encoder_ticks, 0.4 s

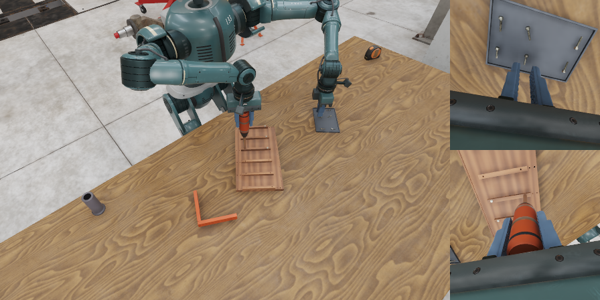R joints 117 30 -116 115 -73 71 -68, 383 -95 165, 0 0 -100, -57 -82 0, 36. L joints 90 54 -109 102 -93 72 96, 451 269 40, 0 0 -100, 74 -67 0, 17. Torso joints 332. Base. Camera 920 -545 851, -54 36 -76, 62 78 -7
3384,2389,731,3361,1222,2854,1277,36,3075,2661,813,3204,985,2866,3138,17,332,0,0,2048

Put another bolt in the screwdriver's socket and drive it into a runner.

3381,2389,727,3363,1215,2849,1279,0,3070,2660,811,3201,982,2862,3138,10,332,0,0,2048
